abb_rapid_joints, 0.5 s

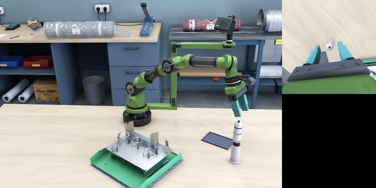R joints -56 49 -4 31 -24 94 150, 368 513 273, 20 29 -93, 82 -58 0, 58. Camera 1553 246 907, -90 -13 -42, -12 99 -4
MoveAbsJ [-55.5,49.1,-4.3,31.5,-24.1,94.0,150.3], vmax, fine, tool0;
g_MoveTo 58.3;

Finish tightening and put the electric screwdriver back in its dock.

Stop;
